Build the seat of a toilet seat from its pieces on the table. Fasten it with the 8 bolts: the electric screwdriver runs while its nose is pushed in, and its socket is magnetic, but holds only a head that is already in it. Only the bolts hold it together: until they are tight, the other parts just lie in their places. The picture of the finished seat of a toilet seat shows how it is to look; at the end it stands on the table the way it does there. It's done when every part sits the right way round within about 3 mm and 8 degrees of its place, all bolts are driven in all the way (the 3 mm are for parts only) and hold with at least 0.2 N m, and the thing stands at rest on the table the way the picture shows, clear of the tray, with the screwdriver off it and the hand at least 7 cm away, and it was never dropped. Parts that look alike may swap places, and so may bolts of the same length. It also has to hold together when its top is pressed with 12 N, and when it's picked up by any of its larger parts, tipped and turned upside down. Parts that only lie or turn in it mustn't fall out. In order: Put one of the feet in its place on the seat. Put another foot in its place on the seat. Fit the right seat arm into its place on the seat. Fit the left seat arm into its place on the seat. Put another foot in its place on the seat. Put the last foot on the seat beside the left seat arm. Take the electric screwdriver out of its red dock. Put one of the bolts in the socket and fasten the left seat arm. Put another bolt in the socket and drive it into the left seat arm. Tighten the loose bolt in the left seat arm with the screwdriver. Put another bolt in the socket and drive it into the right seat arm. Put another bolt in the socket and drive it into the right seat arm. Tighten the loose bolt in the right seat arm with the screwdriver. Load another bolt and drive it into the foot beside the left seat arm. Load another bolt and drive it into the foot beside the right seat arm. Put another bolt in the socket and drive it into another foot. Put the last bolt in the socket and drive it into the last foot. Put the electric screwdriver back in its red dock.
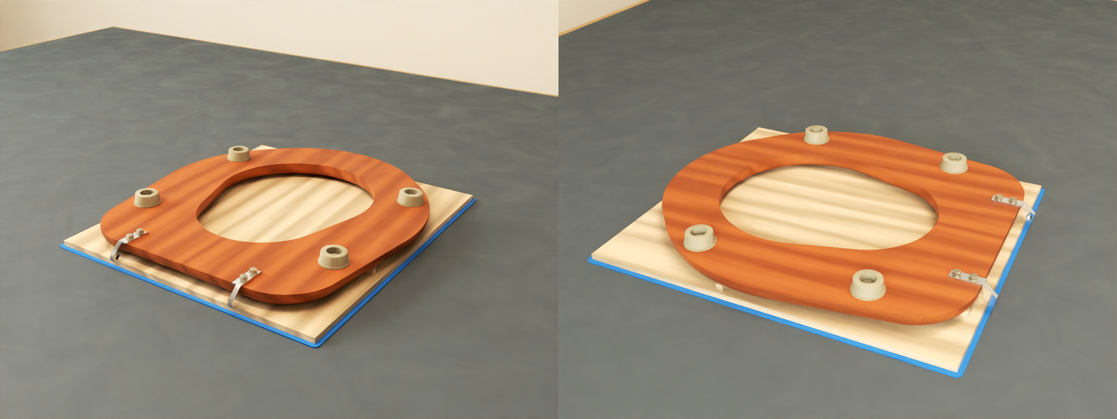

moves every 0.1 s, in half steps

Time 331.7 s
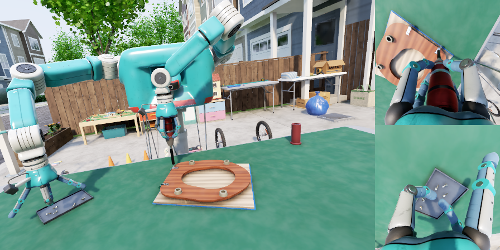C515 R383586385502600501442500581009t500489611i594500611m500511611r404500609e356488437 L478555430497600501408497539028t500523622i517500622m500482623r476500622e538461435

Li465504473m501536472r541504467
Li465504473m501536472r541504467
Li465504473m501536472r541504467
Li465504473m501536472r541504467
Li465504473m501536472r541504467
Li465504473m501536472r541504467
L501496501i465504473m501536472r541504467
L500496500i465504473m501536472r541504467
Li465504473m501536472r541504467
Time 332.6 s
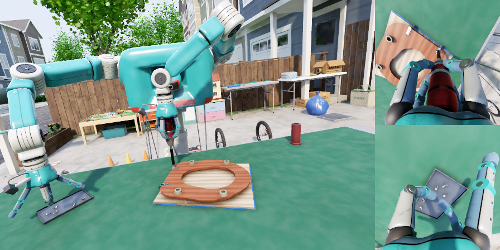C515 R383586385502600501442500581009t500489611i594500611m500511611r404500609e356488437 L478555430497600501408497539028t500523622i517500622m500482623r476500622e538461435

L499496501i465504473m501536472r541504467
L500498503i465504473m501536472r541504467
L500500503i465504473m501536472r541504467
L500500503i465504473m501536472r541504467
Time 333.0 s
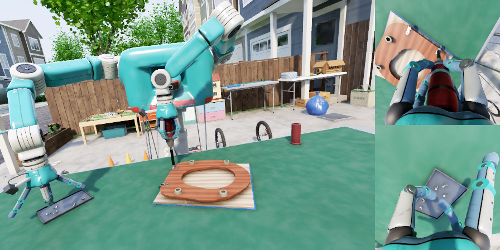C515 R383586385502600501442500581009t500489611i594500611m500511611r404500609e356488437 L478556430497600501408497539028t500523622i517500622m500482623r476500622e538461435

L499500501i465504473m501536472r541504467
L500498503i465504473m501536472r541504467
L500498503i465504473m501536472r541504467
L500500503i465504473m501536472r541504467
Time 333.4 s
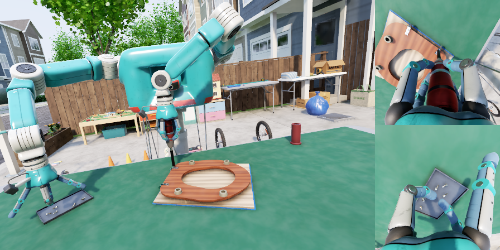C515 R383586385502600501442500581009t500489611i594500611m500511611r404500609e356488437 L478557430497600501408497539028t500523622i517500622m500482623r476500622e538462435

L500500503i465504473m501536472r541504467
L500500503i465504473m501536472r541504467
Li465504473m501536472r541504467
Li465504473m501536472r541504467
Li465504473m501536472r541504467
Li465504473m501536472r541504467
Li465504473m501536472r541504467
Li465504473m501536472r541504467
Li465504473m501536472r541504467
Li465504473m501536472r541504467
Li465504473m501536472r541504467
Li465504473m501536472r541504467
Li465504473m501536472r541504467
Li465504473m501536472r541504467
Li465504473m501536472r541504467
L501496501i465504473m501536472r541504467
L501500501i465504473m501536472r541504467
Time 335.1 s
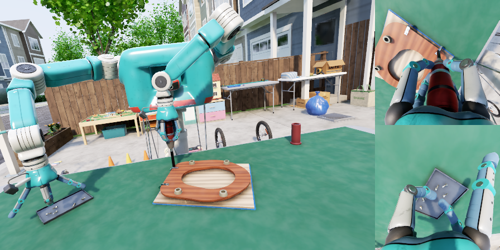C515 R383586385502600501442500581009t500489611i594500611m500511611r404500609e356488437 L478558430497600501408497539028t500523622i517500622m500482623r476500622e538463435

L500502503i465504473m501536472r541504467
L500504503i465504473m501536472r541504467
L500506503i465504473m501536472r541504467
L501506501i465504473m501536472r541504467
